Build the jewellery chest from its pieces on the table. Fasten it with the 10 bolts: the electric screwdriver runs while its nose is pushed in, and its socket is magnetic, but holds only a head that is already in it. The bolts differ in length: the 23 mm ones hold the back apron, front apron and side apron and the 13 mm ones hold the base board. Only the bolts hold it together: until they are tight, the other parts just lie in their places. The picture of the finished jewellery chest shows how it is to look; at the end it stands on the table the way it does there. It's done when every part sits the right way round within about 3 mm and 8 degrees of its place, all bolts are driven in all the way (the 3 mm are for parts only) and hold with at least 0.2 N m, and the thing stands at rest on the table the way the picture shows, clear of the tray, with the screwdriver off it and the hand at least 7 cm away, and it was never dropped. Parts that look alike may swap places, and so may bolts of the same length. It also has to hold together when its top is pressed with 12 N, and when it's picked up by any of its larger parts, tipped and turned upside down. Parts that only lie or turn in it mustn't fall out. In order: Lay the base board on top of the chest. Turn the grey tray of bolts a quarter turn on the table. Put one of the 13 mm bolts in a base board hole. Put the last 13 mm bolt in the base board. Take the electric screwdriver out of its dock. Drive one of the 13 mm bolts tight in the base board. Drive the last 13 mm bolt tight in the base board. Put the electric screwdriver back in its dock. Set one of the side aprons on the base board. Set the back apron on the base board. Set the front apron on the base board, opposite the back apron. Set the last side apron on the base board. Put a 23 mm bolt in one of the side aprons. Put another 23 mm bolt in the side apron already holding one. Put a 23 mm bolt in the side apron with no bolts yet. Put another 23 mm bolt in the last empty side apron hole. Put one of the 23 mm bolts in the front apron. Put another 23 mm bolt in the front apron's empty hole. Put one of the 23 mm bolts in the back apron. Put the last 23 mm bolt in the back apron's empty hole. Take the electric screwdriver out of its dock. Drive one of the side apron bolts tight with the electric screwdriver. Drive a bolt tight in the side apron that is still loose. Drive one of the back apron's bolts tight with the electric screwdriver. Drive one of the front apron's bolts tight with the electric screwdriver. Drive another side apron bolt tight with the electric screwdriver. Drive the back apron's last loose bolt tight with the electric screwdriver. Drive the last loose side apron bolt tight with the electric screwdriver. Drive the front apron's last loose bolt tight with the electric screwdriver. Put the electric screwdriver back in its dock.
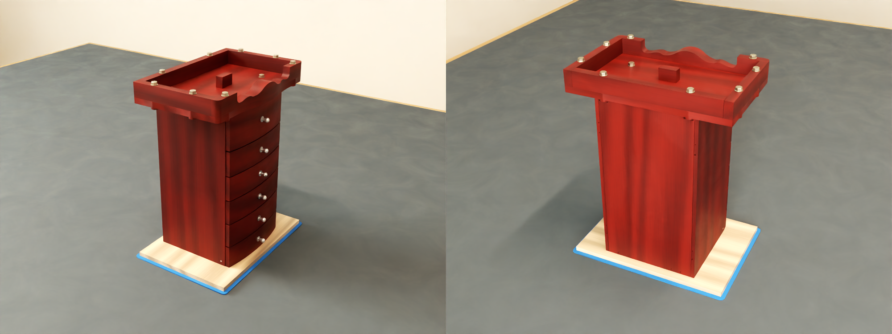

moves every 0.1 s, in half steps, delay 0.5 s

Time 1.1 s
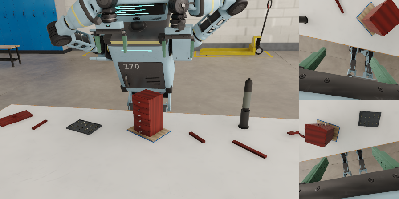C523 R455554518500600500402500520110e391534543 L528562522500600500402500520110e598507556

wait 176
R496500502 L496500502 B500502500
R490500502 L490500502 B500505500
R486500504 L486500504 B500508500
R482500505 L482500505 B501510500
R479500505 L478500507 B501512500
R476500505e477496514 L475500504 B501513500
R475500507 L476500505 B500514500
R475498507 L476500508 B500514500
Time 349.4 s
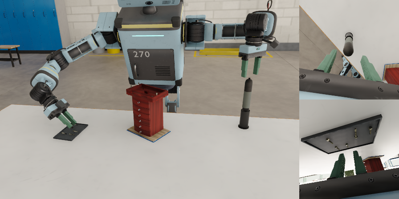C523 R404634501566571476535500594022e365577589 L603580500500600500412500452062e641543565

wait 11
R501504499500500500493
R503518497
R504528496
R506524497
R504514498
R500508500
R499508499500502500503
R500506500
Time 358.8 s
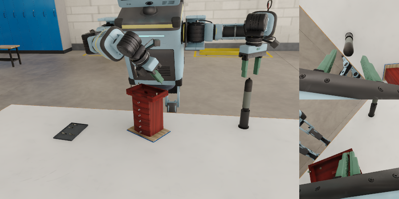C523 R509580490552577538559500419006e433544532 L603580500500600500412500452062e641543565

hold
hold
hold
hold
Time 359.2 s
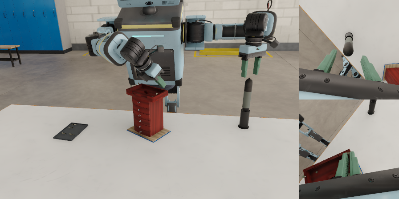C523 R510584489551577539557503418006e437546531 L603580500500600500412500452062e641543565

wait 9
R500502500
R500508500
R501512499
R501512499
R500508500
R499506499
R499504499
R500504500
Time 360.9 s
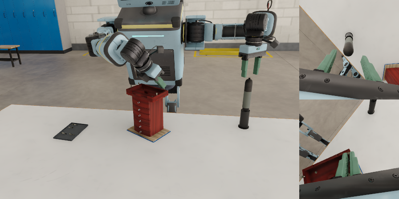C523 R510586489551577538557503418006e437547532 L603580500500600500412500452062e641543565

R501502501
hold
R499502499
R497502497
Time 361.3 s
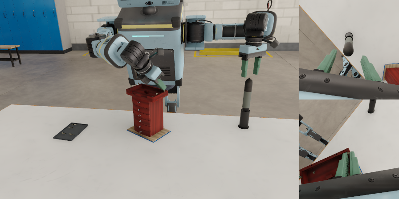C523 R510587489551577538557503418006e437548532 L603580500500600500412500452062e641543565

hold
R501502499
hold
R503500503
R501500501
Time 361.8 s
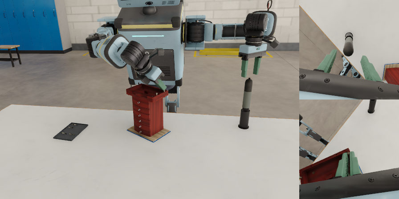C523 R510587489551577539557503418006e437548532 L603580500500600500412500452062e641543565

hold
hold
hold
hold
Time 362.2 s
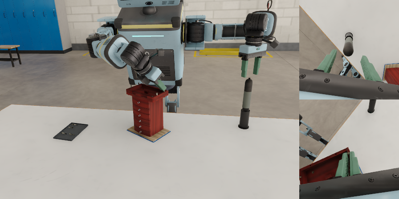C523 R510588489551577539557503418006e438548532 L603580500500600500412500452062e641543565

hold
hold
hold
hold
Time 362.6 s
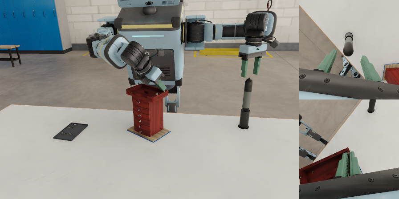C523 R510588489551577538557503418006e438548532 L603580500500600500412500452062e641543565

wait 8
R501502501
R500506503
R500506503501500501514
R501504501501500501509
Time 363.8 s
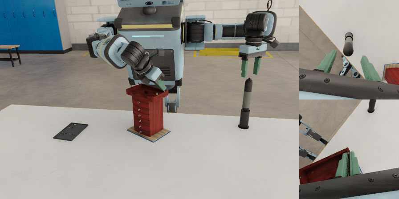C523 R510588489551577538557503418006e438548532 L603580500500600500412500452062e641543565

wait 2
R497494500
R496482499
R494468497
R496462496
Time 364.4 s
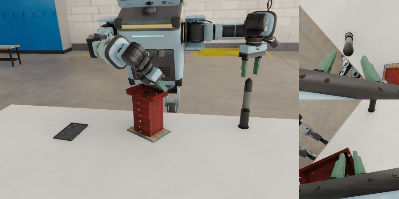C523 R510589489551577539557503418015e438548532 L603580500500600500412500452062e641543565

R490464496497498497500
R473470500490492493500
R452478500481484488504
R432492501471474485500
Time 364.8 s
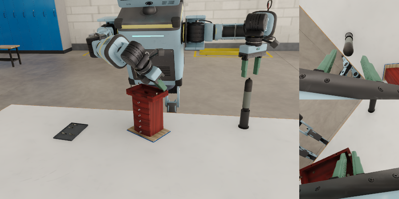C523 R510587489551577539557503418015e437547532 L603580500500600500412500452062e641543565

R419506503465468482497
R411516506462466482500
R408522506461466484500e401520532
R413528507461466484500
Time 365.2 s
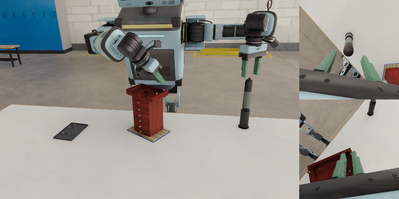C523 R507579489551577537560499420015e434544532 L603580500500600500412500452062e641543565

R417532506460466485500
R415536504460466485500
R415538504460466488505
R419542503458466489500
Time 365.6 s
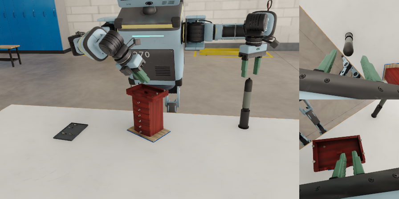C523 R490580489554579529574472439016e414546535 L603580500500600500412500452062e641543565

R422542503458466489500
R424544501460466491500
R422546500459466492500
R421546504457466494500
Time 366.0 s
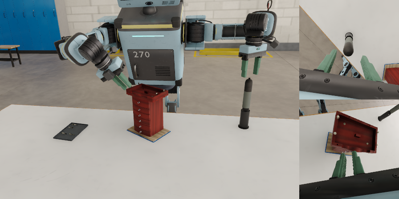C523 R470586491558580518581448472016e395553544 L603580500500600500412500452062e641543565

R420546506456466495503
R421546504456466495500
R422548503456466498496
R422550500456468498500
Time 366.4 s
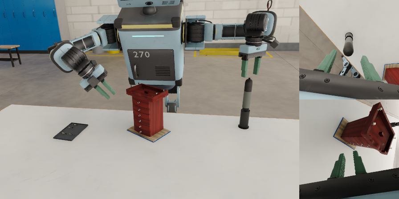C523 R452596491560579508578439511021e383560554 L603580500500600500412500452062e641543565

R424550501455468500500e479516541
R426546501453468501500
R429544501455468502500
R429548501456468504500
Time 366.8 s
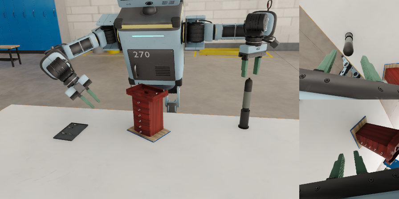C523 R435606492563578498568446550024e374566566 L603580500500600500412500452062e641543565

R439548502459472504504
R452550505468480503500
R469546504479486503497
R487538502
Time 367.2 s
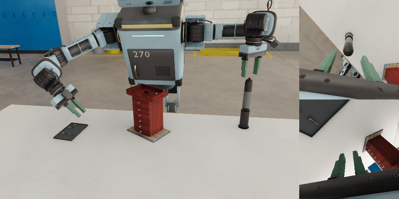C523 R418617492565575487551469580020e369571575 L603580500500600500412500452062e641543565

R500526500
R501512499
R500504500
hold
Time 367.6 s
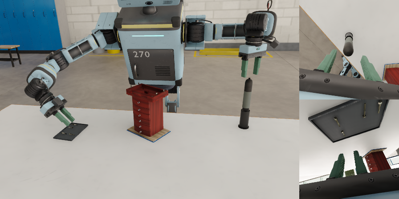C523 R404628493567571479534496594024e369576580 L603580500500600500412500452062e641543565

hold
hold
hold
hold
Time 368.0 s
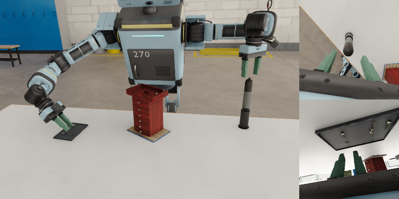C523 R403634493567570478531500595022e370578580 L603580500500600500412500452062e641543565

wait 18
R500504500500500500493
R501520501500498500500
R504532501500496500492
R503526500
R500516500
R500510500
R500506500
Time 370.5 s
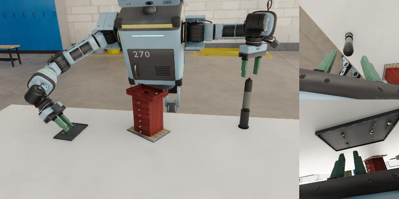C523 R403635493567571478531500595022e370578580 L603580500500600500412500452062e641543565

R500506500
R500506500500500500487
hold
hold
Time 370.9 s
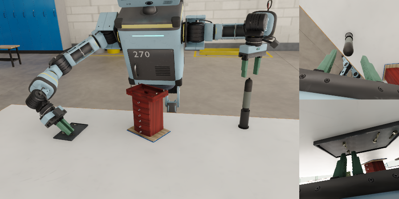C523 R403640493568571479529500596014e372581579 L603580500500600500412500452062e641543565

hold
hold
hold
hold
